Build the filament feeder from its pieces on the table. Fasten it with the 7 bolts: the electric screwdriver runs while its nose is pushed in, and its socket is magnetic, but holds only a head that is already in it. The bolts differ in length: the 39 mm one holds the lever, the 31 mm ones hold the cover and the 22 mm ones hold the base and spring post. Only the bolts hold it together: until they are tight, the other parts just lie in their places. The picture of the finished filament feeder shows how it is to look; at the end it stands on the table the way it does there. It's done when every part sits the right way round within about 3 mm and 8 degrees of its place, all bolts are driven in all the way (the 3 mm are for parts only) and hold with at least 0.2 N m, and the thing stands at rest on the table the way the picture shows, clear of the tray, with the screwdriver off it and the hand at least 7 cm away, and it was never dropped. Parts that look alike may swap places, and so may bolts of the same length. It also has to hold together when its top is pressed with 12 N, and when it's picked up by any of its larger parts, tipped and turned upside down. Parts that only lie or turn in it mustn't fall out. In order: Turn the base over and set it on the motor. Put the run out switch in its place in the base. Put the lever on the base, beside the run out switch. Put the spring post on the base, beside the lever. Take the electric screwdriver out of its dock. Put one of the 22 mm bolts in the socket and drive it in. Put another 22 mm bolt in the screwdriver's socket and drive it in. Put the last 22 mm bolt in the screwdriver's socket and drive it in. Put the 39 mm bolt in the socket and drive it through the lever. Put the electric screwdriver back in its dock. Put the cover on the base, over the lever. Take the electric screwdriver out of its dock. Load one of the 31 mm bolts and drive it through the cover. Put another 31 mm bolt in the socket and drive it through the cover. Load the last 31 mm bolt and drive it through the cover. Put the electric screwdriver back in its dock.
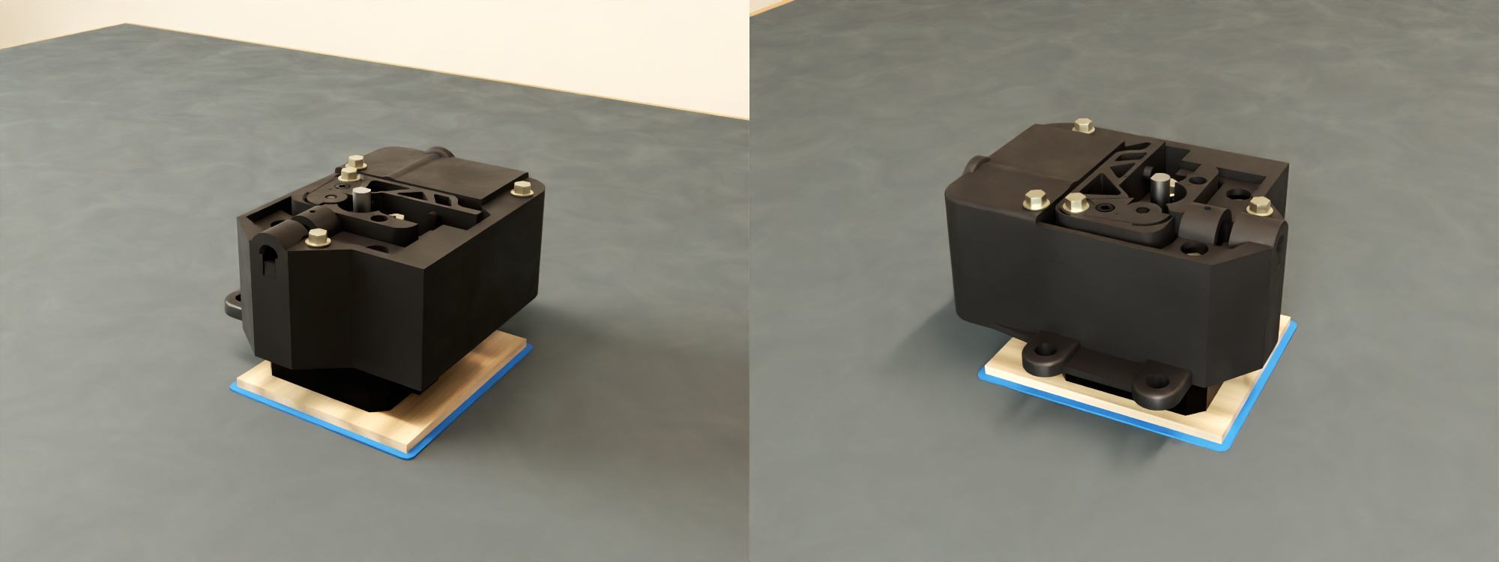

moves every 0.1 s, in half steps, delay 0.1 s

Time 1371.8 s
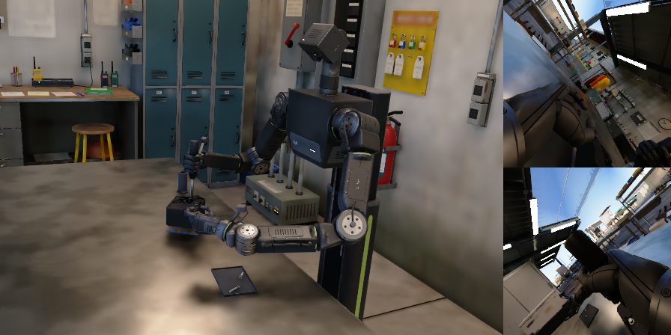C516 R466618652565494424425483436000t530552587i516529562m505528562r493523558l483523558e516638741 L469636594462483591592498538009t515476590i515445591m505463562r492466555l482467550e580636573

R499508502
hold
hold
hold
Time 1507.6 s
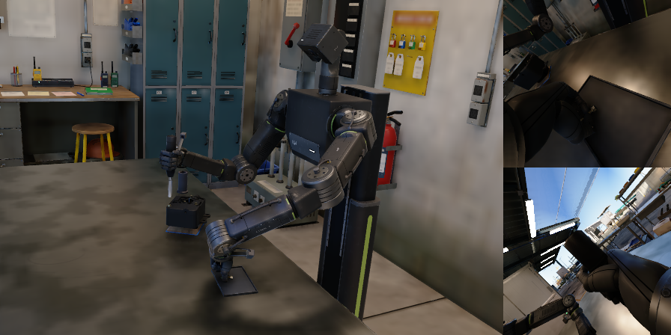C516 R450608626565492424424484437000t530554586i516529561m505527561r493524558l482523557e502638710 L495676559500600500498500400000t515467589i516454590m505464560r492466554l482467549e555599551

Lt501493497m500500497r500500498l501500498
Lt501496499i501505498r500500498l500500498
Lt500502501i500500501m500500497r500500498l500500498
Lt500504502i500498501r500500498
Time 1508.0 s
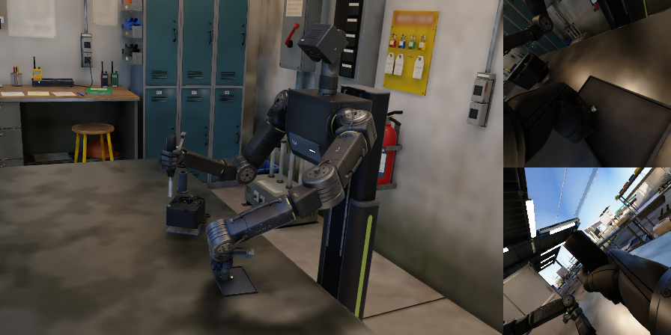C516 R451608626565492424424484437000t530554586i516529561m505527561r493524558l482523557e502638710 L495676559500600500498500400000t515467589i516455591m505464557r492466551l483467546e555599551

Lt500502501i500499501m500499500r500499499
Lt500499500i500500499m500500501r500500501l500500501
Rm501509485 Lt500497500i500503500m500500507r500500506l500500505
Lt500495500i500504500
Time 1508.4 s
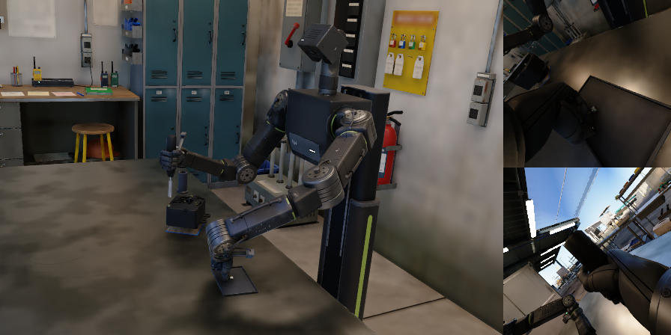C516 R451608626565492424424484437000t530554586i516529561m505527561r493524558l482523557e502638710 L495676559500600500498500400000t515469590i516453591m505463556r492466550l482467546e555599551

Lt500497499i500502499r500500503l500500503
Lt501491495i502507495m500499499r500500499l500500499
Rm500509485r498511484 Lt502486490i503512490m500500497r500500497l500500498
Lt502486490i502513490
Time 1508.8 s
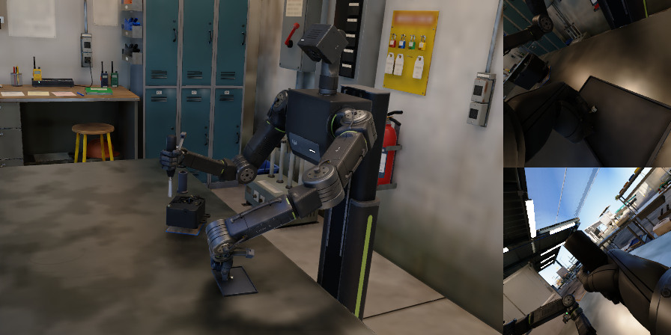C516 R451608626565492424424484437000t530554586i516529561m505527561r493524558l482523557e502638710 L495676559500600500498500400000t515466589i517455591m505463561r492466554l482467549e555599551

Lt503486492i502514491m500500497r500500498l501500498
Lr500500498
Rm499509485 Lm500500497r500500498l501500498
Lr500500498l500500498
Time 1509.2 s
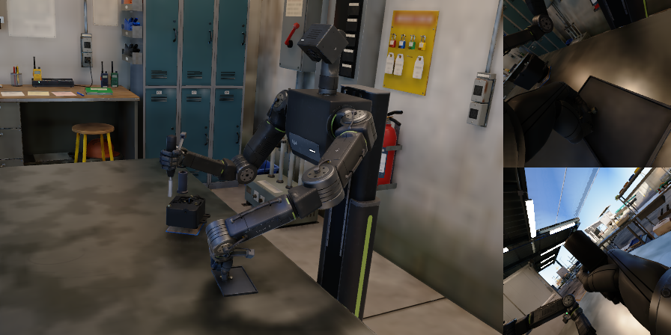C516 R451608626565492424424484437000t530554586i516529561m505527561r492524558l482523557e502638710 L495676559500600500498500400000t513466589i516455591m506463557r492466552l483467547e555599551

Ri501510483 Lm500500497r499500498l500500498
Lr499500498l500500498
Rr499511484 Lr500499498
Lm500499499l500499499
Lm500499499r500499499l500499499
Lm500499499
Ri502509483 Lr499499499l500499499
hold
Lr500499499e518556518
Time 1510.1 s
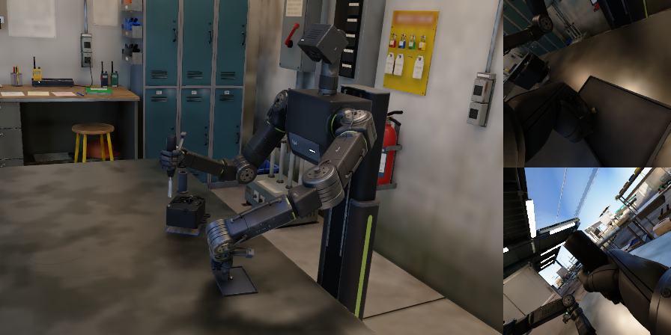C516 R451608626565492424424484437000t530554586i516529561m504527561r493524558l482523557e502638710 L495676559500600500498500400000t513466589i516455591m506462553r492465548l482466543e555599551

Lr500499499
Rm500509485
hold
hold
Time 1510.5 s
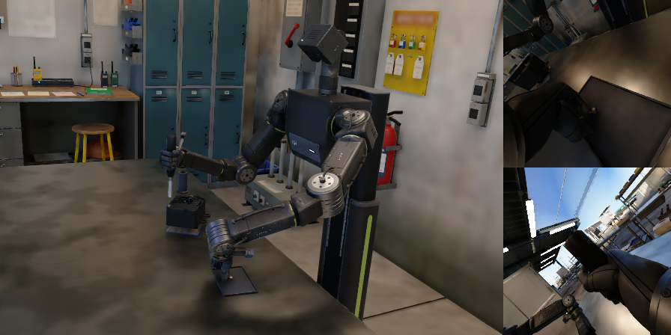C516 R451608626565492424424484437000t530554586i516529561m504527561r493524558l482523557e502638710 L495676559500600500498500400000t514466589i516455591m506462553r492464547l482465543e558605552

L502500501
Rl499512481 Li503514490
hold
hold
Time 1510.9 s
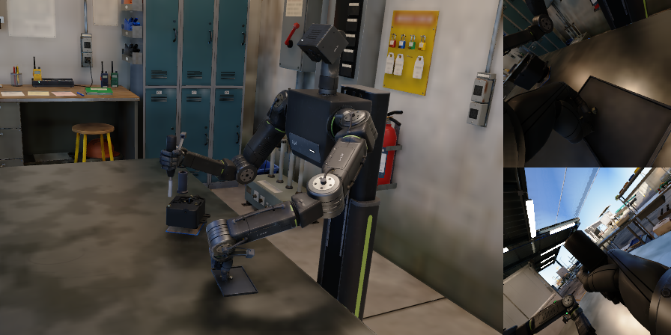C516 R451608627565492424424484437000t530554586i516529561m505527561r493524558l482523557e502638710 L495676559500600500498500400000t514466589i516455591m506462553r492464547l482465543e558606552

Rr499511484 Lt505487492
hold
hold
hold
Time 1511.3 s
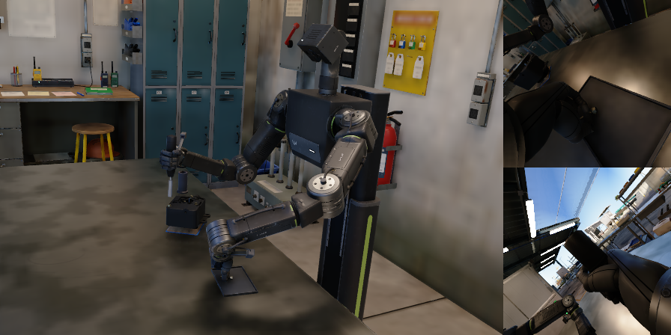C516 R451608626565492424424484437000t530554586i516529561m505527561r493524558l483523557e502638710 L495676559500600500498500400000t514466589i516456591m506462553r492464547l482465543e558606552

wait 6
Rm501509485 Lt504487493
hold
hold
hold
Rl498511481
Rm500509485
hold
hold
Rm499509485
Li503514489
hold
Rl500512481
Rl499512481
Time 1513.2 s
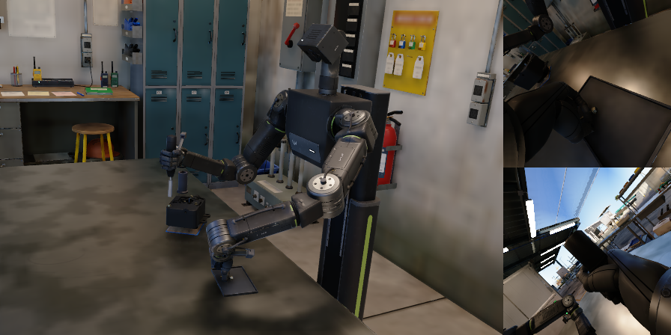C516 R451608626565492424424484437000t530554586i516529561m504527561r493524558l482523557e502638710 L495676559500600500498500400000t514466589i516456591m506462553r492464547l482465543e558606552

hold
hold
hold
Lt505487493
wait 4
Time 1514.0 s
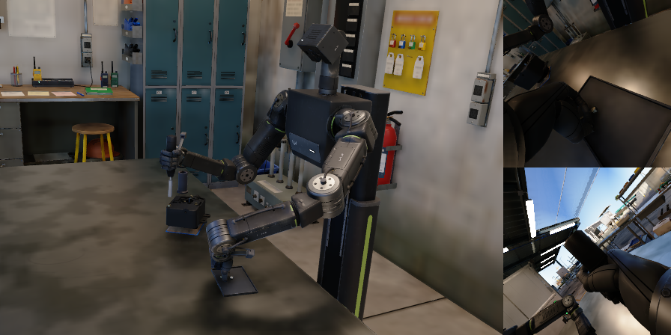C516 R451608626565492424424484437000t530554586i516529561m504527561r493524558l482523557e502638710 L495676559500600500498500400000t515466589i516456591m506462553r492464547l482465543e558606552

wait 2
Rm500509485
Ri502509482
L502494501
L501482503
L502468505499496502500e511482487
L506456510502488501500
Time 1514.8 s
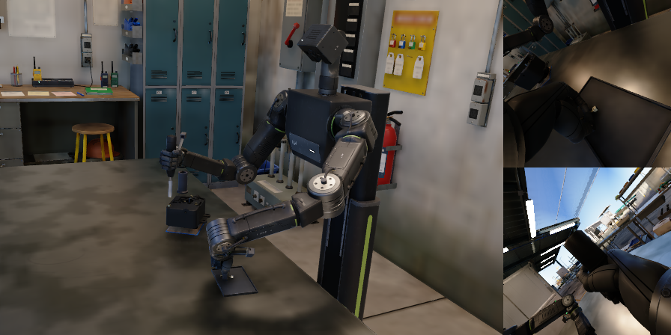C516 R451608626565492424424484437000t530554586i516529561m505527561r493524558l482523557e502638710 L495674559500600500498500400000t516466589i516456591m506462553r492464547l482465543e558605552

L511452519504476500500
L515456525505466498500
L514460531507458499500t501487493
Rr499511485 L513464533507454499500
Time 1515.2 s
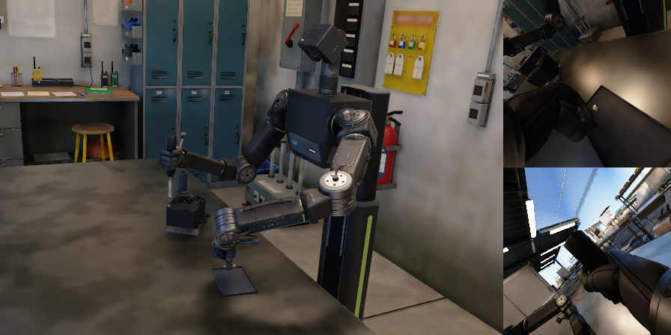C516 R451608626565492424424484437000t530554586i516529561m505527561r493524558l482523557e503638710 L496667562500600501512501401000t518466590i516456591m506462553r492464547l482465543e564602548

L515464534507452499500
L516464535507452499500
L516464535507452499500e553478482
L516464535507452499500
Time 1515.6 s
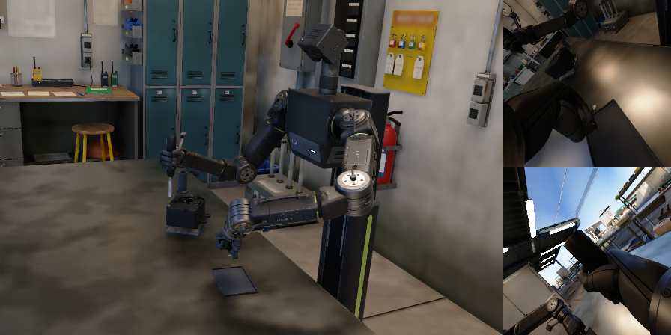C516 R451608626565492424424484437000t530554586i516529561m505527561r493524558l482523557e502638710 L498662567500600504536504407000t518466590i516456591m506462553r492464547l482465543e574600544

L515466534507452499500
L515466534507454499500
L515468534509454500500
L515468534509454500500t500487493
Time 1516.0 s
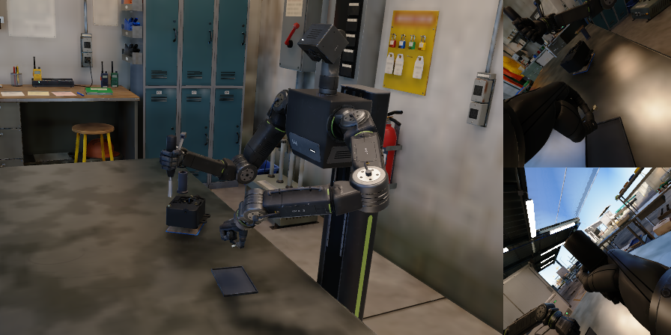C516 R451608626565492424424484437000t530554586i516529561m505527561r493524558l482523557e502638710 L500656573499600508563507423000t518466590i516456591m506462553r492464547l482465543e583596542

L515468534507452499500
Ri501510483l498511480 L515466534507452499500
L515466534507452499500
L515464534509454500500i504514488
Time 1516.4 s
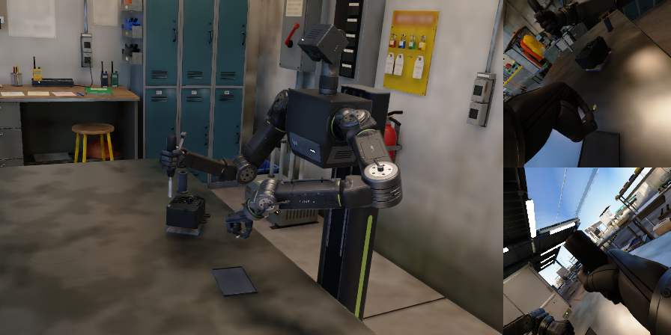C516 R451608626565492424424484437000t530554586i516529561m505527561r493524558l482523557e502638710 L502650579497599511582509443000t517466590i516456591m506462553r492464547l482465543e590592540

L513466533512454499500
L510466534514454498500
L505468531517456497500
Rl499512480 L499472529521458499500
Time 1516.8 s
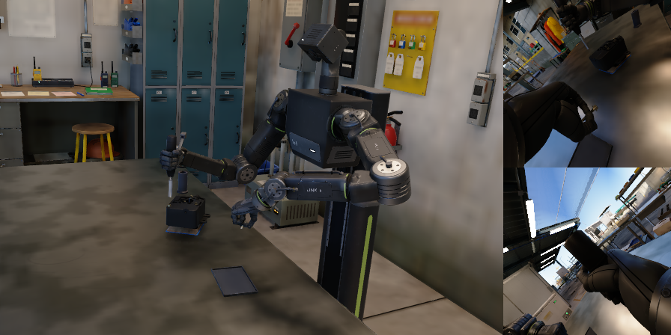C516 R451608626565492424424484437000t530554586i516529561m505527561r493524558l482523557e502638710 L504645584494598516594511467000t517466590i516456591m506462553r492464547l482465543e595589540

L494476526527460500500
L490482524531464500500t499487492
L486484520535468501500
L480490517539474501500
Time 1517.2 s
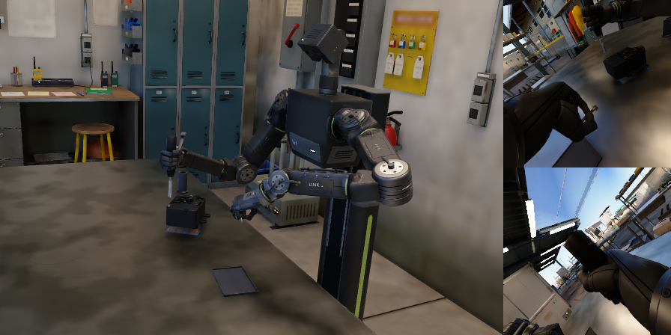C516 R451608626565492424424484437000t530554586i516529561m505527561r493524558l482523557e502638710 L503641588490596527598513489000t517466590i516456591m506462553r492464547l482465543e597590540

Rr499511484 L474494512543478503500
Rm501509486 L470502507545482504500e488512501
Ri502509482 L468504507546486507500
L468506507546488507500
